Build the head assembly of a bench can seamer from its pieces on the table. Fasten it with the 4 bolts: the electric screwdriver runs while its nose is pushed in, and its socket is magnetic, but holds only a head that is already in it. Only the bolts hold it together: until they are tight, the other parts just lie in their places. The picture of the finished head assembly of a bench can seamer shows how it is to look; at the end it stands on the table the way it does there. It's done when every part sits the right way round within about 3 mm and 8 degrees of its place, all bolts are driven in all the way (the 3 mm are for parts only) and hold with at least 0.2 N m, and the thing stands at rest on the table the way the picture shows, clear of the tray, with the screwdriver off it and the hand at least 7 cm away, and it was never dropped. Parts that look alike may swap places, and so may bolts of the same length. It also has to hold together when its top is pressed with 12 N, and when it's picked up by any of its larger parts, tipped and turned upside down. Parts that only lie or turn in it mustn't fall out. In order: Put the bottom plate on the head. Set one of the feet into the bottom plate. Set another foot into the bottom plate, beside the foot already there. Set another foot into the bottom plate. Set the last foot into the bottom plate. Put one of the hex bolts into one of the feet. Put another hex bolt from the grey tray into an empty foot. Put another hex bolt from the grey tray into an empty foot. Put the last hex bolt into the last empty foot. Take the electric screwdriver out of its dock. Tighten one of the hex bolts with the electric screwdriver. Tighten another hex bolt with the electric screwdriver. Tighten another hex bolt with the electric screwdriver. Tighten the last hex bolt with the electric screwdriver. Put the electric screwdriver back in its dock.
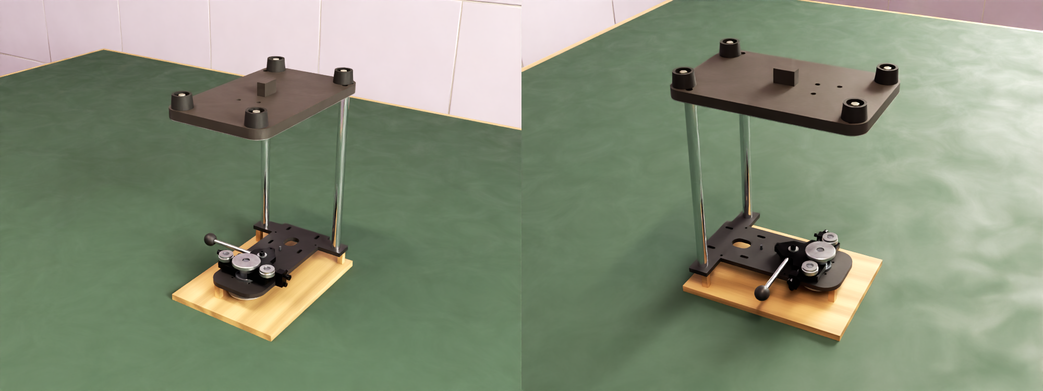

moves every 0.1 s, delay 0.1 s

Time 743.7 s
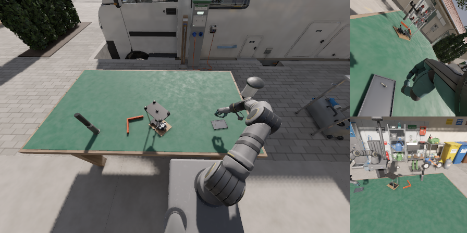C555 R578681374493600502406493533000t515531590i516548592m505537562e577592308 E501555

R500535500
R500529500
R500522500
R500514499
R500508499
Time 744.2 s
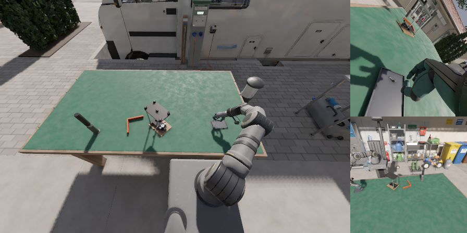C555 R578693374493600502406492533000t515530590i515549592m505537563e578602310 E501555

hold
R500501500
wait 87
R500500499
R499502498500499500500
R498504496500498500500
